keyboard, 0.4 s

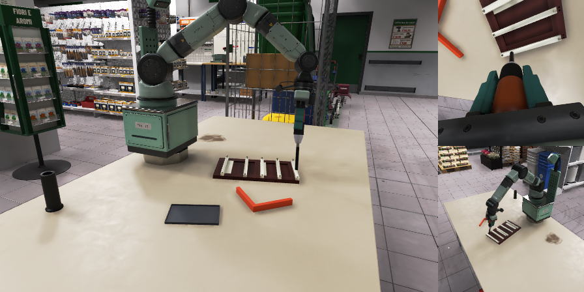R 288 261 1004, -10 97 -24, 30 25 92, 36. Camera 450, 0 32 95, 100 0 0

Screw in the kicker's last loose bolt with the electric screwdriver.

> d9 r10 w59 i13 l2 x35
